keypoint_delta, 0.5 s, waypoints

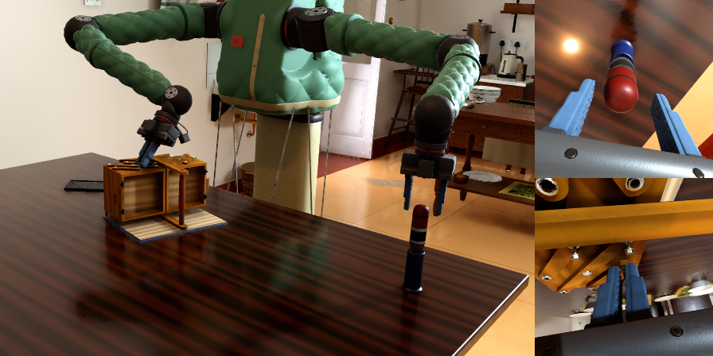R -325 453 1713, -38 77 -51, 80 -1 -61, 6. L 371 429 1356, 0 100 0, 93 0 -38, 59. Camera 631, 1 27 96, 100 -5 0

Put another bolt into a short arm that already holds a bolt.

R500501501492499505509499493 L500500500
